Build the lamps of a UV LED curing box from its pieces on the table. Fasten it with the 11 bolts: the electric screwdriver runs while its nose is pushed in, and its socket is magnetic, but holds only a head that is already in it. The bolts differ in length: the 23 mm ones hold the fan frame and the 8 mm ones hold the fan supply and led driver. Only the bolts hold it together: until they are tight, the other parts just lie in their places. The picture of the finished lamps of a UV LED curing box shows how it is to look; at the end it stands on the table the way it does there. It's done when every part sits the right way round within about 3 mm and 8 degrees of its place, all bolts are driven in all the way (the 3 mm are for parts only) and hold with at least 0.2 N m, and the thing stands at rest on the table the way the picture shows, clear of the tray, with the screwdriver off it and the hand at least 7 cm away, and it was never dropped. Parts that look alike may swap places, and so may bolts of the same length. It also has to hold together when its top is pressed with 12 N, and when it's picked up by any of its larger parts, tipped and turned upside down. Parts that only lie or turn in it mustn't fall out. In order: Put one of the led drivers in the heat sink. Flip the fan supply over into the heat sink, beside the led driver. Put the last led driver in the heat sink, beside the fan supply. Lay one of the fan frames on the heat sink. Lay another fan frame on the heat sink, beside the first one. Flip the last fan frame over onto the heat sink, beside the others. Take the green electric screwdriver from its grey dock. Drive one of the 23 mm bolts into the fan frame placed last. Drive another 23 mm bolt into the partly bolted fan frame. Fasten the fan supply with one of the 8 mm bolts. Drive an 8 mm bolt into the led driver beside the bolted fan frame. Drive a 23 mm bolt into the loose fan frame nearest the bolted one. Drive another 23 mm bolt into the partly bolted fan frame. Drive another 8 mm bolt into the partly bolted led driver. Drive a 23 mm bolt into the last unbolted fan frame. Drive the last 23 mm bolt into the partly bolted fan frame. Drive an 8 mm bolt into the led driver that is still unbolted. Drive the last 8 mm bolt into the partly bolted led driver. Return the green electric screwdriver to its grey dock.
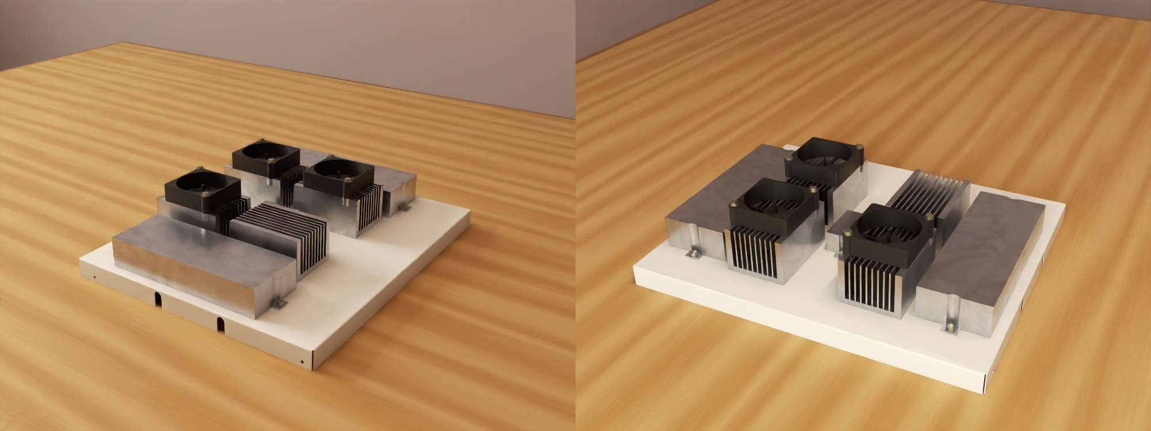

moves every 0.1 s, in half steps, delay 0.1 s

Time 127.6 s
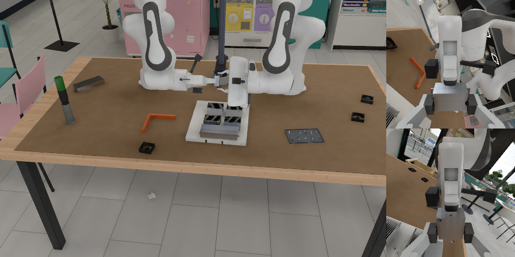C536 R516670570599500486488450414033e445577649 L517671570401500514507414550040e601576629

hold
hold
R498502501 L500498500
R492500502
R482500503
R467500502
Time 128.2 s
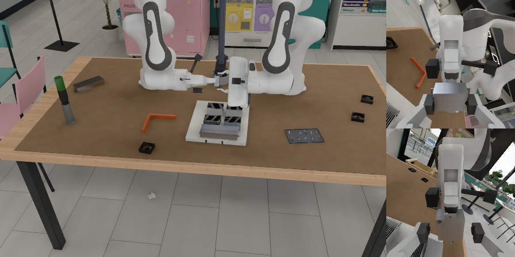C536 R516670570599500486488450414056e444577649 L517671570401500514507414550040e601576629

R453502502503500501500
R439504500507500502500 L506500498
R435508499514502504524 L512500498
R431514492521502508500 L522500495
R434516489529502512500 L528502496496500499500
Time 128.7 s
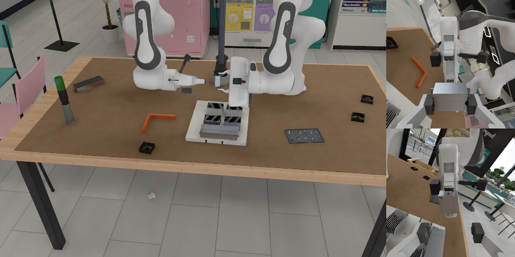C536 R503671571599502485488455412056e441576651 L518671569401501514507414550040e601576629

R431518488533502513500 L527506494488500495500
R430518490536504514500 L519508494481502491500
R422520493536506514500 L509512495476502489500
R422518497536506514500 L501514496469504487500
R417520503536506514500 L494516495466504485500
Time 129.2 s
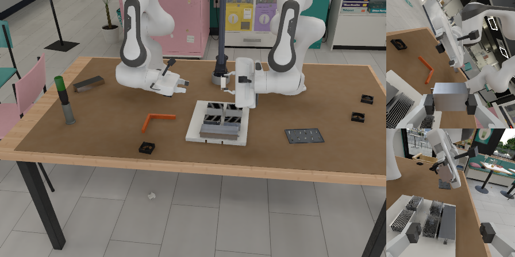C536 R484676568597518485489482402080e437575653 L524673568401507514503420561040e603575630

R414518508534508515500 L494516494466504485500
R410518513534510515500 L494518495466504485500
R411518517534510515500 L495518497466506483500
R408516522534512515500 L493518498466508483500
R408516527532512515500 L495518497468510485500
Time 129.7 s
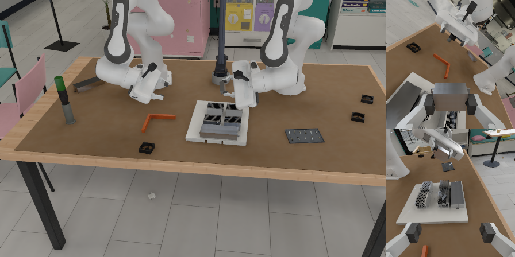C536 R462681571593534486481512403080e433574655 L523677567404525514497444583040e602574632

R406516533532514515500 L496516499468510485500
R407518537532514515500 L496516499468510485500
R407518539532516515500 L494514502468512485500
R410518540532516515500 L496516501468514485500
R411516542529516514500 L497516503468514485500
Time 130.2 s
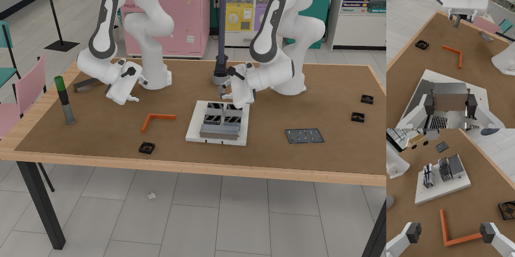C536 R437685579586550487465537414080e429573660 L522682566410541513501471596040e601574634

R411516544528516514500 L497518505470514484500
R413516550528518514500 L498516507470516484500
R414516552528518514500 L498516507470518484500
R414520554528520514500 L499516509472518484500
R415522556526520515500 L499518511474518483500
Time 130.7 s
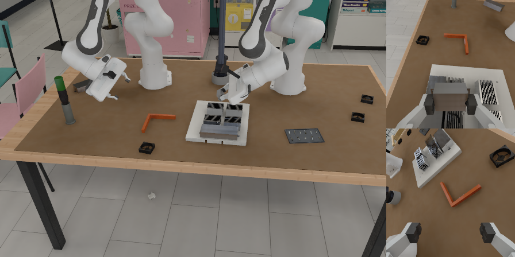C536 R414689591577563488447552433080e426572665 L521686567418557512513499599040e600574635

R416520560526520515500 L499518511472520484500
R416518562526522515500 L500518513472522484500
R420518565524524516500 L502518512474522483500
R424518565524524516500 L502516512476522484500
R427516569524524516500 L502516512476522484500
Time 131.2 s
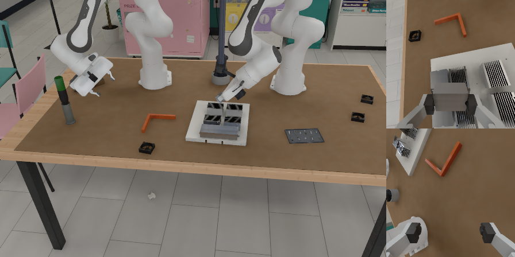C536 R391695607565575490429557459080e422572668 L521691570430571510533520592040e598574637

R428518573522524516500 L502518512476524484500
R433518573522526516500 L502518514476526482500
R437518574522528516500 L502516514478526482500
R440516575520528519500 L505514515480526483500
R445518578520528519500 L507516515480526483500
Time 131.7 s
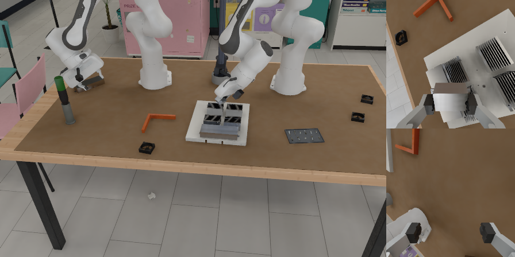C536 R373699626552585491415551490080e420571673 L521695573444582508557532576040e596574638

R453518577518530517500 L507516517480526483500
R457518578518530517500 L507516517482528483500
R463518576516530518500 L507516517483530484500
R467518575516530518500 L507516515485530484500
R468518573514532517500 L507516515485528484500
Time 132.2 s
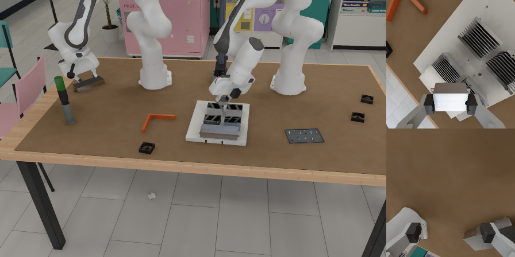C536 R360704646536593494410537522080e420571678 L523699578459591506579532552040e595574639

R469518568512532517500 L506516513486530481500
R472518565512532517500 L506516513488530481500
R478518565512532519500 L505516511488530483500
R480518565510534520500 L504516513489532485500e487504504
R484518562508534519500 L505516511490532482500
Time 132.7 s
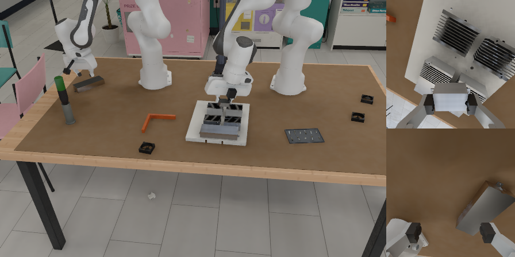C536 R352709665520598496417519552080e419571681 L525703581475597504594523525040e593575639

R485520559507532517500 L505516509492532481500
R489522552505530517500 L504516507492530481500
R490528541505526515500 L502516506493530483500
R493536531504520511500 L501518504495528485500
R495542518502510508500 L501522504496522487500
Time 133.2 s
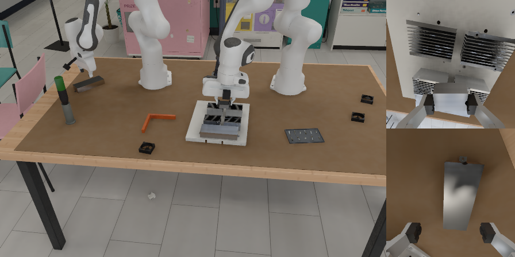C536 R348714679504600498434504575080e415572680 L525708583492600501600508495040e589576639

R500544508501504504500 L499522504497516490500
R503536501 L499520504499510496500
R502524499 L501514502
L502506499500500500500
hold
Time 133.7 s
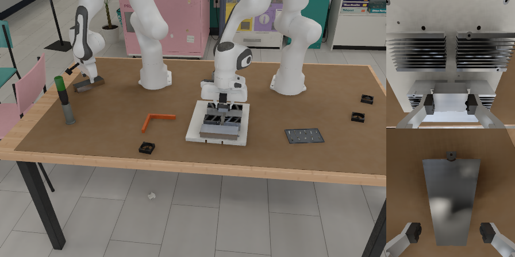C536 R348723682501600499437501578080e404577671 L525713584499600500598500481040e585578637

L500500500
hold
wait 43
R500502500 L500500500
L500506500
R500506500 L500514500
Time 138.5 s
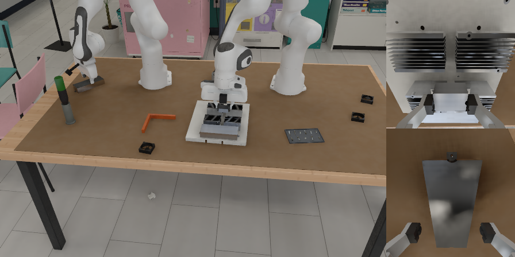C536 R348724681501600499437501578080e404577671 L525713584500600500598500482040e585578637

R498510501 L500524500
R500514500 L500532500501500497500
R500514500 L501540502
R500514500 L501538502
R500510500500498500500 L501530502
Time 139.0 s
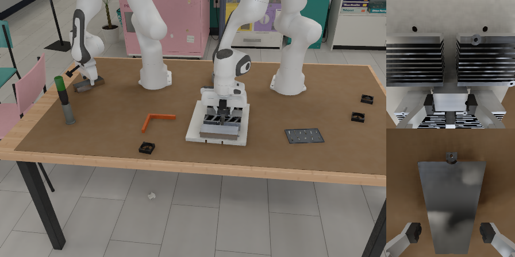C536 R348726681501600499437501578080e401579670 L526721584501600501598499482040e580582634

R500506500500498500473 L500522500
L500512500
L500508500
hold
L502504499
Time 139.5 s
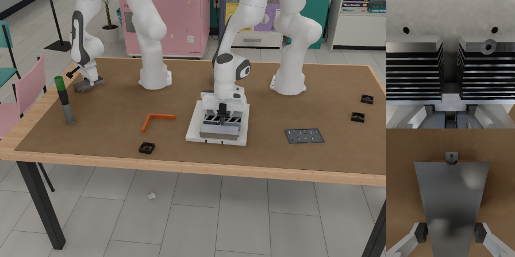C536 R348728682501600499437501577059e399580670 L526726585501600500598499481040e577585631

hold
L500504500
L500502500
R500500500500500500490 L502502499
L502502499
hold
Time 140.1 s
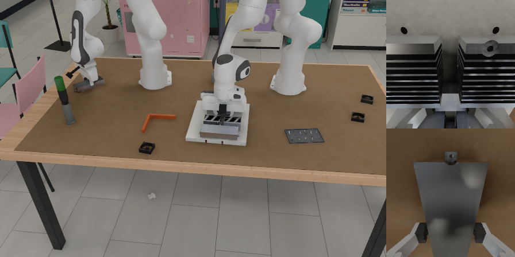C536 R348728682501600499437501577059e399580670 L526726585501600500598499481040e576585631

L502502499500500500500
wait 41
L500502500500500500514
R500494500 L500502500500500500511
R500488500
R498472501
R498456501 L500500500
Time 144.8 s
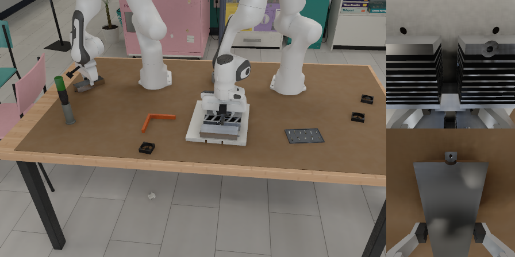C536 R348727682501600499437501577059e400580670 L526726585501600500598499481051e576585631

R500438500501496502500
R503434497500492500500
R505432494500486500500 L500498500
R506432492499478498500 L500494500
R507428489498470501500 L498488501
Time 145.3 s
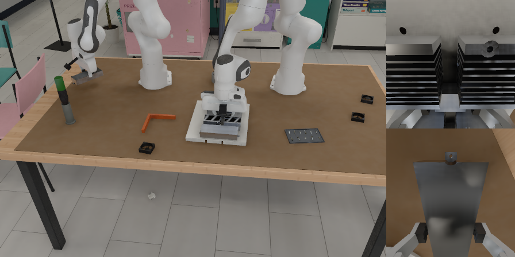C536 R348713681501600500432500574059e416572681 L526726585501600500598500481051e576585631

R510422491498466501500 L498474501
R512418490498462501500e596502575 L499460498
R510416491498462501500 L501442497
R511416488500462500500 L499434498501502502500
R513412488500462500500 L497432499500508506500
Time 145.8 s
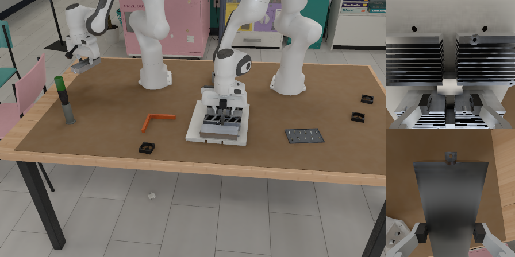C536 R351694678501600500413501549059e440571704 L526718584500600500598500481051e582581634

R515412487500460500500 L501442496501514510500
R515412487500460500500 L500456494501520516500
R517416488500460500500 L501468491501524523500
R519416488500462500500 L503476491499528525500
R519418486500462500500 L502478487499528525500
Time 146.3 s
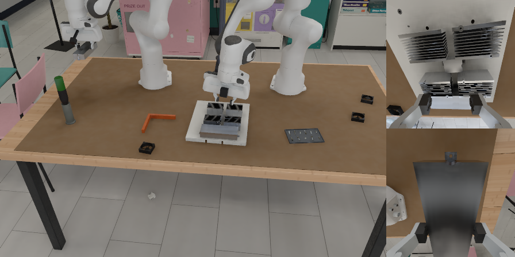C536 R356673675501600500401501515059e459579718 L526704583488599501594511467051e592575640

R512426479500462500500e524520522 L500480485497526524500
R505440469500460500500 L497480484495526525500
R493458452500460500500 L494478481495526525500
R485474438500460500500 L493476477493526525500
R479488427500462500500 L493478477493526523500
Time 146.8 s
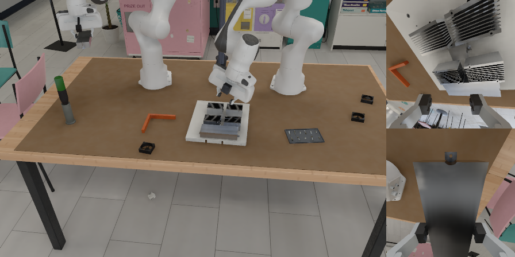C536 R359658669500600500402501480059e462583725 L526699579466594504578530445051e596573641

R480494420498462501500 L495478478493526523500
R487496412498462501500 L498478480491524526500
R496494407500462500500 L500476481489524526500
R508492403500464500500 L499476484487522527500
R516492403498466501500 L501476483487522527500
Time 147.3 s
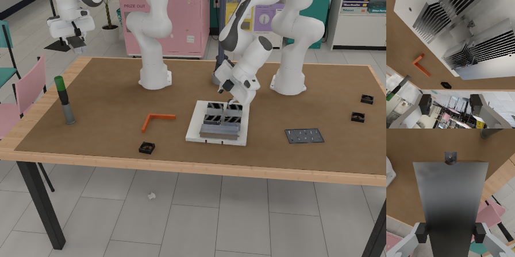C536 R355657647501600501415501447059e447577720 L525693574447584507554540426051e599573640

R526494402498468501500 L504476486487522527500
R534494401498470501500 L507476487485522526500
R541496403500470500500 L508476491483520526500
R545496409500472500500 L509476495484518528500
R552498413498472501500 L510476497484518528500
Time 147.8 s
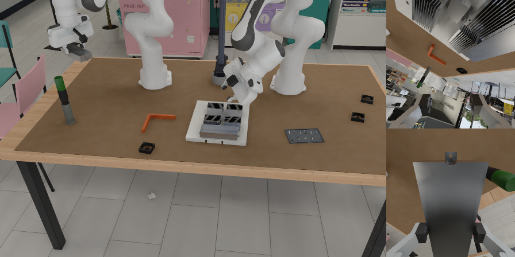C536 R362656622501600501434501425059e437573711 L526686570430571509528538412051e602572640

R557496415498474501500 L510476499483518526500
R563494420500474500500 L511476501481516527500
R567494425500474500500 L511476501482516529500
R573496431497474499500 L511474501481514527500
R576496435497476499500 L511474503479512527500
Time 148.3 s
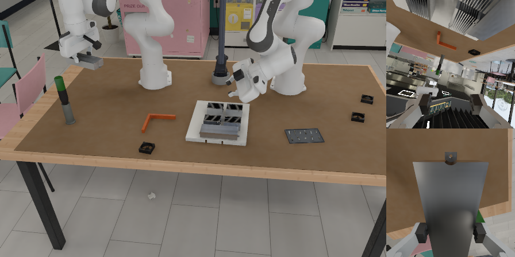C536 R378657601500600501454501411059e433570702 L528680570416553511504527404051e606571642

R580496440500476500500 L511474507479512527500
R583496443500476500500 L513478507479512527500
R587494450500474500500 L513478507481510527500
R591494455499474498500 L511482507484508522500
R593492461497474499500 L506486505490506516500
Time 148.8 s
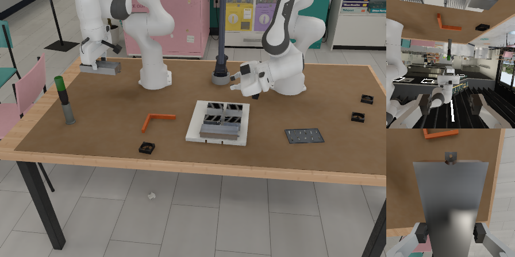C536 R399657585500600501476501403059e432569695 L531674572407533512489506401051e609571642

R591492463498472501500 L505492503495504510500
R592494467500472500500 L503498501497502505500
R596496472500470500500
R600496479499470498500 L500500500
R602492485499468498500
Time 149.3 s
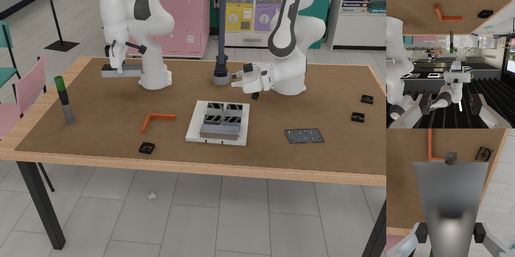C536 R424656576500600501502501400059e433569690 L532672573404526513486499401051e609571642

R599492494500466500500
R596492499500466500500
R594494504500464500500
R591496510499462498500
R586498513499462498500
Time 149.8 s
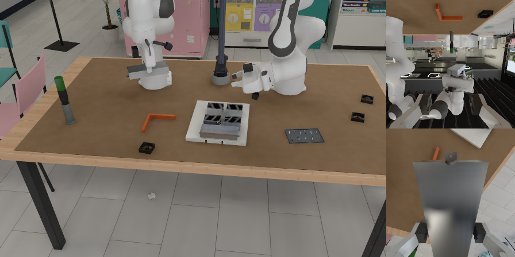C536 R450656575500600501532501405059e434569688 L532672573404526513486500401051e609571642

R578500514500464500500
R569498514500462500500
R564496516500462500500
R560494519499462498500
R558494520499462498500
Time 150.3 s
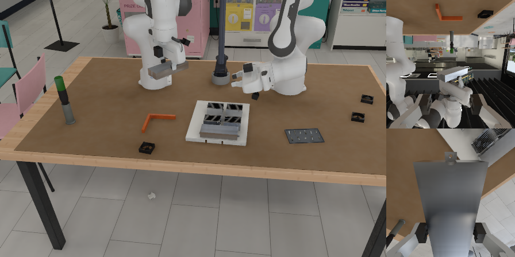C536 R470656579500600501563501423059e435569688 L532672573404526513486500401051e609571642

R552494519500462500500
R549496516500462500500
R546496515500462500500
R545498511502464499500
R549500497500464500500
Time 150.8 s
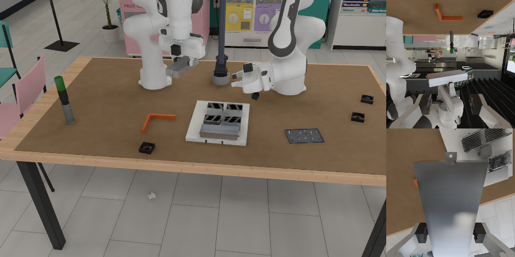C536 R483656584500600500587500450059e436569688 L532672573404526513486500401051e609571642

R552504484500462500500
R552502473500466500500
R547502471500472500500
R535502477499480498500
R521500485499488498500
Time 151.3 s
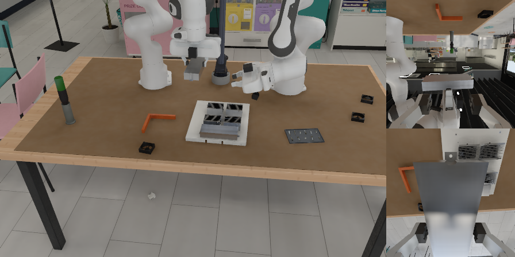C536 R496658580499600501598501480059e441569679 L532672573404526513486500401051e609571642

R510498493
R503496497500498500500 L500500500
R500496500
hold
hold
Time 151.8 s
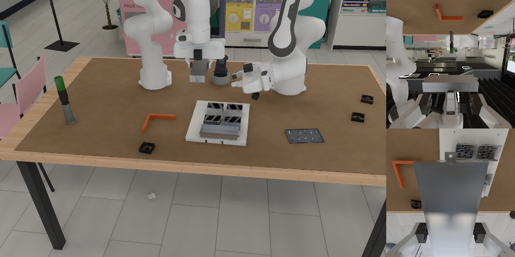C536 R499659578500600500599500486059e443569676 L532672573404526513486500401051e609571642

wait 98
R501498502500502500500 L506498500
R504500505500506500500 L515496500
R510508514500514500500 L532490494
R517518520500522500500 L552484492
R523530526500530500500 L569484487499500498500
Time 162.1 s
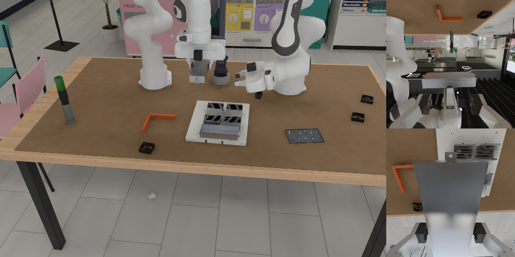C536 R501660580500600501598500478059e443569676 L537671572404526513486500401051e611570643

R524536530500534500500 L580492481498502494500
R525538534499538498500 L587504475496502489524
R526538536499538498500 L587518471495502483500
R526538536500538500500 L589528468493502479500
R528538535500538500500 L592538467492502475500
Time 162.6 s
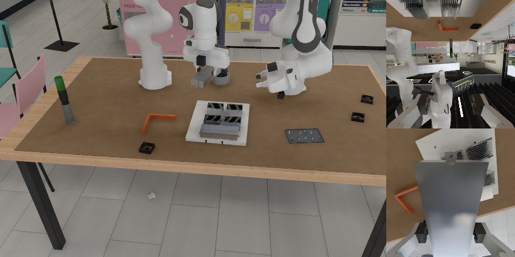C536 R507671588500600500585500447059e445569676 L559671566407536513485498401063e616570646

R528538535500538500500 L596538470492502475500
R528540535502538499500 L595538477492502475500
R528540535502538499500 L597536481492502475500
R528536535500538500500 L596534485494502475500
R528536535500538500500 L596536491494502475500
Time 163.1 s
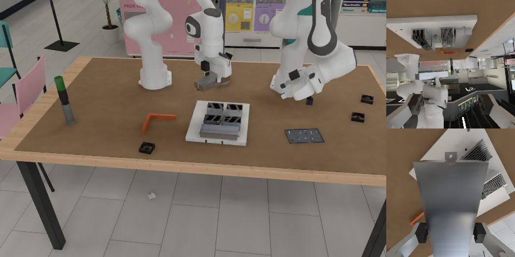C536 R515683597500600501560501420059e448570674 L584680560418555511483495402075e618570642

R528538535500538500500 L596536493492502475500
R528538535499538498500 L595534496492504475500
R526538536499538498500 L596532499494504475500
R525536534500538500500 L595532504494504475500
R525538534502538499500 L596534506494502475500
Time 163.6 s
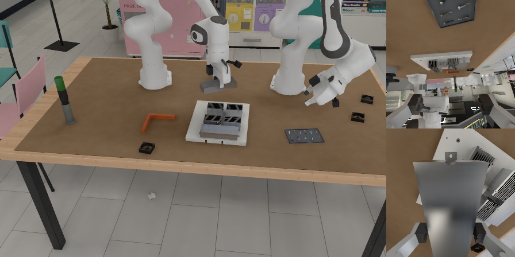C536 R522694606501600500526500404059e453571671 L609689559432572510479493403075e621571640

R527538533502536499500 L593534511494504475500
R524540530500536500500 L593534517494504475500
R523538526500530500500 L593534522494504475500
R517536520499524498500 L594536525494504475500
R510530514501514497500 L592536528494504473500
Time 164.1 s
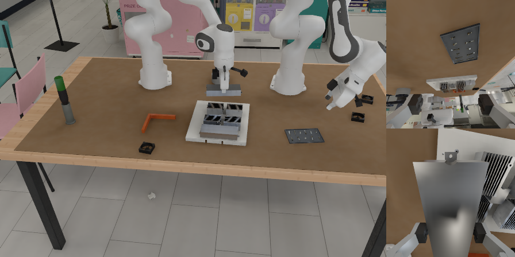C536 R528705614500600500494500400059e460574665 L633698563449586507474493404075e623571639

R506520506502506499500 L592534528494504473500
R503508501500502500500 L591534530496504472500
R502500499 L591538537496504472500
L590538539495504470500
L589538544495504470500
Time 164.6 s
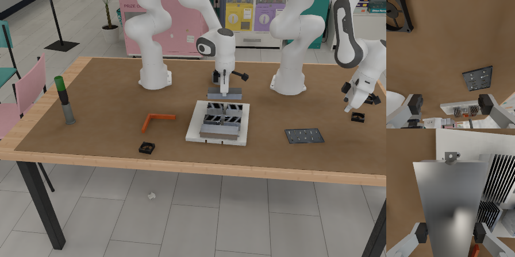C536 R529709615501600500489501401059e463576661 L657707572470595504469494405075e626572637

L583538545495506470500
L578542549495506470500
L568544544496504472500e503516457
L553546536497502476500
L534546523498502482500
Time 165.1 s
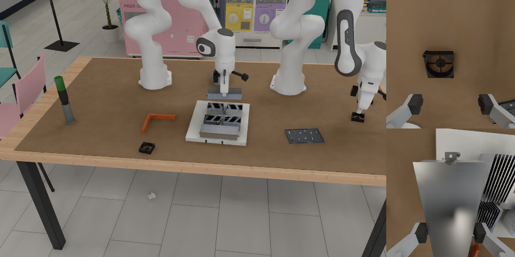C536 R529710615501600500489501401059e463576661 L677717583494600500464498407075e629575631

L517548514
L506540505
L503528501499500498500
L502514499
hold
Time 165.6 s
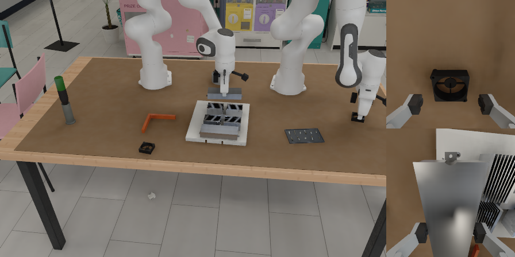C536 R529709615501600500489501401059e463576661 L681726586500600500463500407075e632581619

hold
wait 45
R500498500 L500502500
R500502500
R500512500 L500506500
R502522499 L498512501
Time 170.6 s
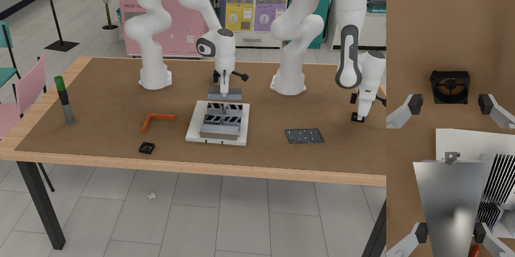C536 R529710615501600501489501401059e463576661 L681727586500600500463500407075e633581618

R502532499 L498516501
R502536499 L498516501
R501532502 L499514498
R501524502 L500510500
R500514500 L500506500500500500473
